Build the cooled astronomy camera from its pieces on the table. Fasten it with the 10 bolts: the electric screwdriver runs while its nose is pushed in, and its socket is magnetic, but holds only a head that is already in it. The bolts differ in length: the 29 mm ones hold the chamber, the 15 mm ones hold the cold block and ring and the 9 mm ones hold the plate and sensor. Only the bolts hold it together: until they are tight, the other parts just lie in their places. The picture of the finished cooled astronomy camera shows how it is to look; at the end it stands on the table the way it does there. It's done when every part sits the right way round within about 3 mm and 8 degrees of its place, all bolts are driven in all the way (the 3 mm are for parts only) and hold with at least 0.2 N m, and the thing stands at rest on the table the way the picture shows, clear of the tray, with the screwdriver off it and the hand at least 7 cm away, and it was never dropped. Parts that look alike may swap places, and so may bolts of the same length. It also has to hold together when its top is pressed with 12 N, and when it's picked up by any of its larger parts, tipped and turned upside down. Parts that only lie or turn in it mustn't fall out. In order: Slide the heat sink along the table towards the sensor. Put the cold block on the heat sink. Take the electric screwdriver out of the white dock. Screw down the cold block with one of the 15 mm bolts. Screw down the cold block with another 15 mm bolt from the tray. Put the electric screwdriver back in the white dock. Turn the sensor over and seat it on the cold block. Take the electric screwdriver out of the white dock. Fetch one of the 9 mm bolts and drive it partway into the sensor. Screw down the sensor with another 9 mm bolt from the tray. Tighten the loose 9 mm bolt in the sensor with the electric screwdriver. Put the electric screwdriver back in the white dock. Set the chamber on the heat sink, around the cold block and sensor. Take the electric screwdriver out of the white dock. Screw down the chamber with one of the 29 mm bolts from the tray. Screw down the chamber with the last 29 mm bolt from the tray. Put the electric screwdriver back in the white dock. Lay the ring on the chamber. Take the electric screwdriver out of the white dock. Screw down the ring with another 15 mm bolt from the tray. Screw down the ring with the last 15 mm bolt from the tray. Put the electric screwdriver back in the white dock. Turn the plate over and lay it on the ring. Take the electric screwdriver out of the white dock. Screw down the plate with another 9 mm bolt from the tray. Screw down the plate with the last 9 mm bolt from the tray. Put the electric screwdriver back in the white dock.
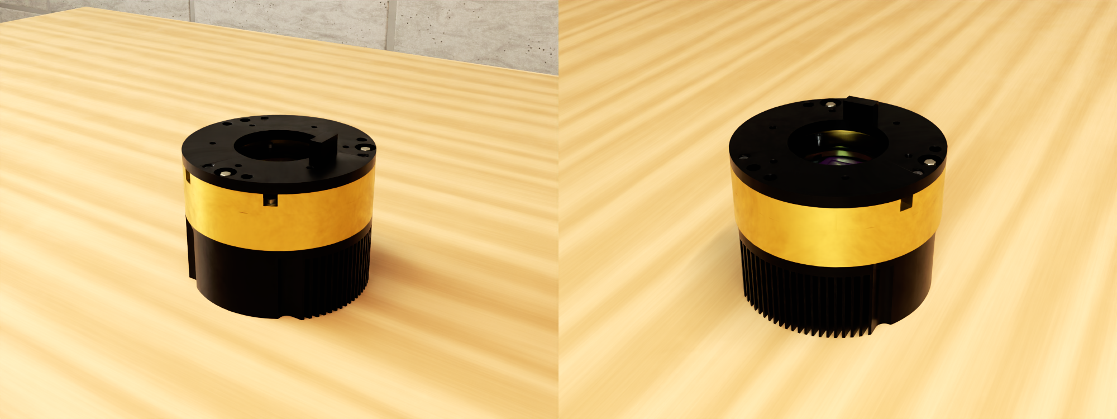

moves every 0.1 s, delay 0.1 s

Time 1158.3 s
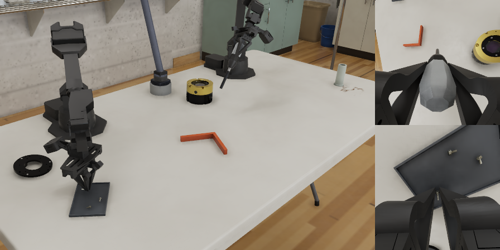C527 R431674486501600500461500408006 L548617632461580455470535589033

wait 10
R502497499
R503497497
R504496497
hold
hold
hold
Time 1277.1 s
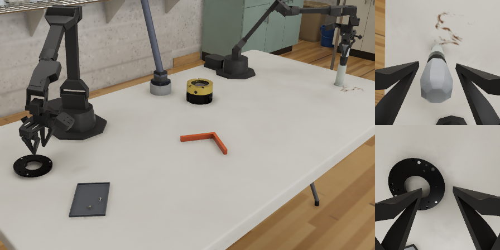C527 R385667527488599503533501594050 L691640718504600498449500414060

hold
hold
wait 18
R500504500500500500496
R498509500
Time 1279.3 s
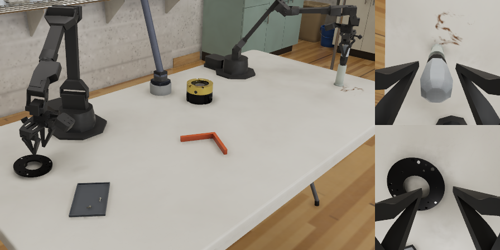C527 R385667527489599503532501595050 L691640718504600498449500414060

R498514500
R497516501
R497514501
hold
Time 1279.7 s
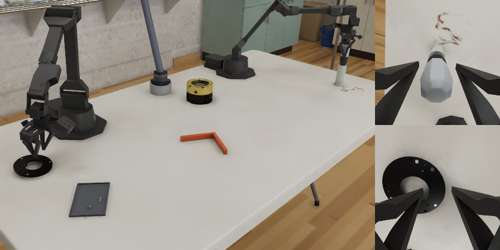C527 R384670527489599503532500595046 L691640718504600498449500414060

hold
hold
hold
hold
hold
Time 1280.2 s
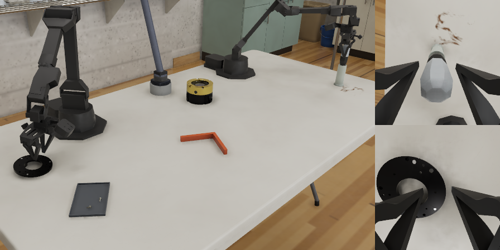C527 R384672527489599504532500595046 L691640718504600498449500414060

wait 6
L500477500499500495500
hold
R499501500
R500504500
R501507500
R501509500
R502509500
hold
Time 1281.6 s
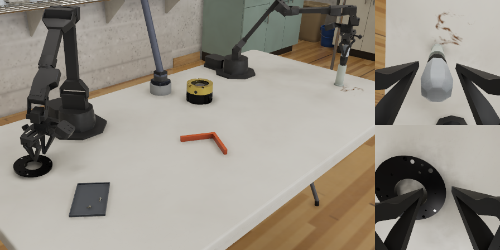C527 R384674527489599504532500595046 L691640718504600498449500414060

R501504499
hold
hold
hold
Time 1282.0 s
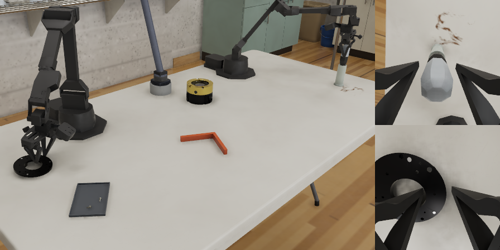C527 R384675528489599504532500595046 L691639718504600498449500414060

hold
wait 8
R500500499500500500460
R500500499500500500460
R500500499500500500460
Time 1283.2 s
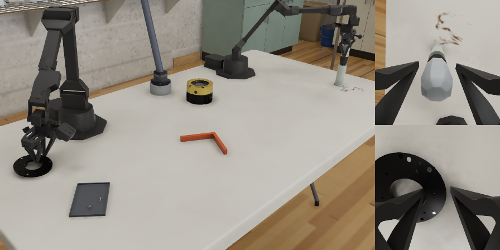C527 R384676528489599504532500595037 L691639718504600498449500414060

R500500499499500501467
hold
hold
R500499499499500500500
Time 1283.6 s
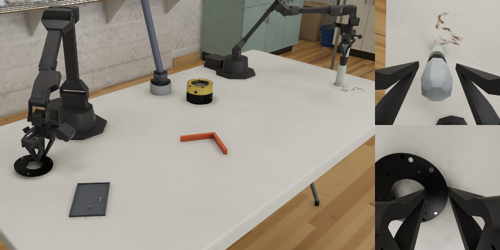C527 R384676528488599504532500595032 L691639718504600498449500414060

hold
hold
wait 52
R501492497 L496476502
R501480493497500500500 L490469506498500496500
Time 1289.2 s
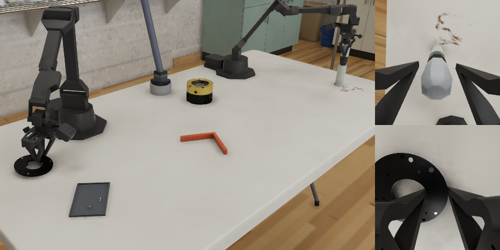C527 R384676528488599504532500595032 L691639718504600498449501414060

R506470491496501499500 L482462511498500497500
R511462487494503498500 L474454515
R523465484494507495500 L468450518498500497500
R536473481495511492500 L464449518
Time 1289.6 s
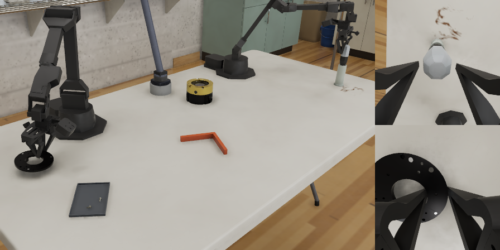C527 R386670527490599504534500594032 L687635720503600498449500414060

R551479477496514488500 L461454510496502497500
R563481476496516485500 L460462497494505498500
R571484478498517484500 L461471480491508499500
R576488482500517483500 L464480464488511500500
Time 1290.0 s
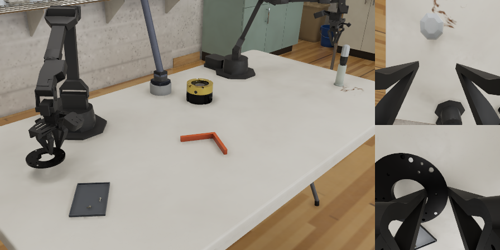C527 R401665521503600502549497587032 L676626723501600495447496415060

R578489486502516483500 L464487451486513501500
R578487490503516483500 L463494444483514503500
R578485493505515483500 L460495441482514504500
R578483495507515483500 L457493440481514504500
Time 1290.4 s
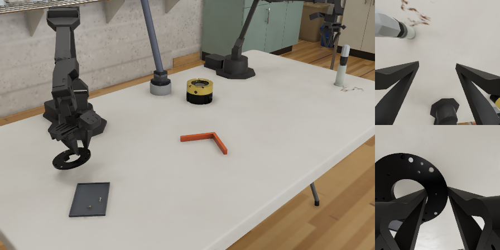C527 R425662518521598502564485576032 L666628708493598481437481424060

R578481498508514483500 L454490442481513505500
R577480502510514483500 L451488445482513505500
R576478507511513484500 L449487447482512505500
R575476512513512484500 L447486446481512506500
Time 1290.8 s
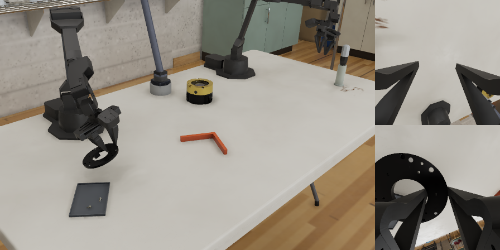C527 R448658519538592507571466561032 L653630691480592466431463438060

R573474516514512485500 L445485445481511507500
R572472519516511486500 L443483446481510508500
R570471523517510487500 L439481448481510508500
R569471528518509487500 L436479451480509509500
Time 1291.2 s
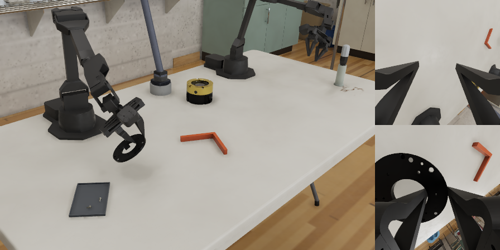C527 R469652524552584516572447544032 L637631674466582454430445454060

R568472532520509488500 L435476455480509509500
R568473535521508488500 L437474459481507510500
R567474538522508489500 L438473462482506511500
R565474541523507490500 L437473465482506512500
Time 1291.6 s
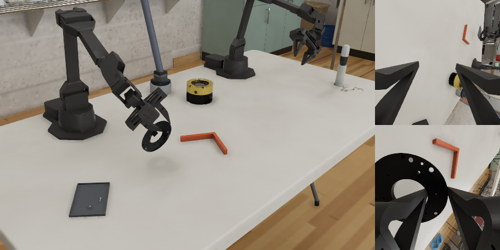C527 R489645534563572527569431522032 L618628660451567445435430471060

R563475544524507491500 L434473467482505513500
R562476547525507492500 L431472469482504515500
R560478550526507493500 L430472473483503516500
R557478552527506494500 L431471477484502516500
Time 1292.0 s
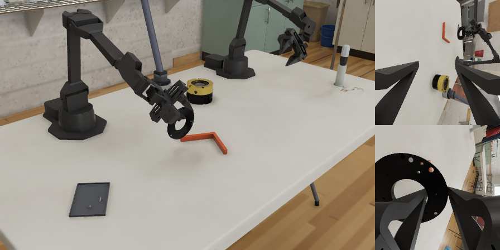C527 R508640548571558540565424496032 L598625649438549438447416486060

R554478555528505496500 L430471482485501517500
R551477557529505497500 L428470484486499519500
R549477559530504498500 L427471487488498521500
R547476562531504499500 L427474490489496523500
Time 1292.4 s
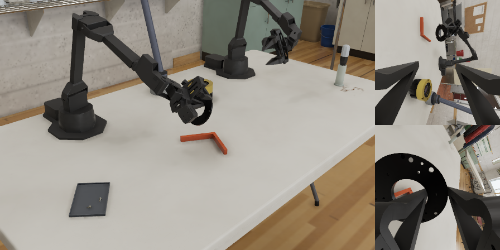C527 R523636565575543551563429469032 L577621642430527434466406498060

R545476563532503501500 L433477494492495522500
R542476564533502503500 L441481498494493520500
R539477565533502504500 L454484502496494516500
R535477566533501505500 L466487504497495512500
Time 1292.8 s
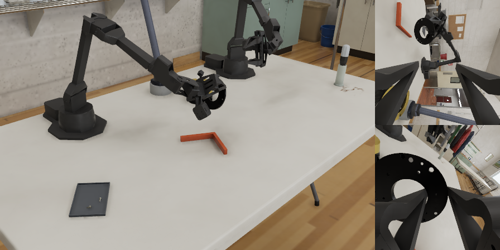C527 R536631585575526561564447444032 L557618639430506429489401502060

R532478568534500507500 L479488505498496508500
R530479568535500508500 L488487504
R526481566533499509500
R521482563531499509500
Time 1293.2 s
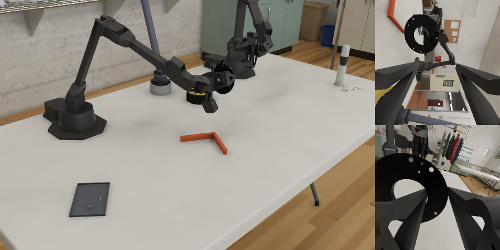C527 R545628605574511567567477429032 L551619640432501427498400500060

R515483553526499508500
R511484540519499505500
R507485526513499502500
R505486513507500500500
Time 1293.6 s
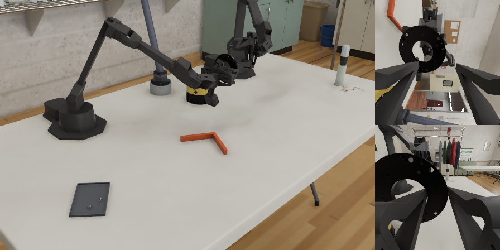C527 R549626621572501569569503428032 L550619640432501426499400500060

hold
hold
hold
hold
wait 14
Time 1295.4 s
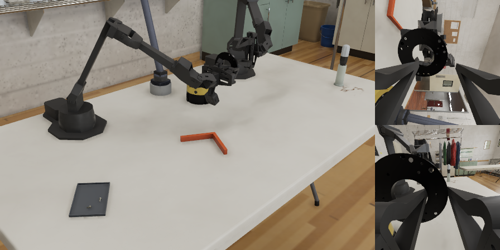C527 R550626623572499569569506428032 L550619640432501426499400500060

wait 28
L498487500496500500464
L495491493
L491495486497500500500
L487496480
L486498479
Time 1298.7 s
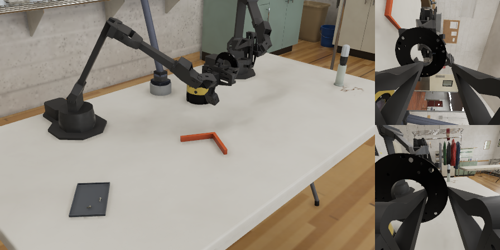C527 R550626623572499569569506428032 L549618639432500426499400501042

L487496482
L491495486
hold
hold
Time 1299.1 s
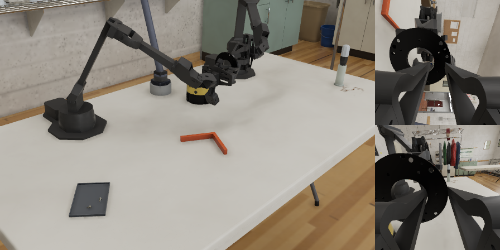C527 R550626623572499569569506428032 L545619634432500427499400501024

hold
L499493497497500500500
hold
hold
L499493498
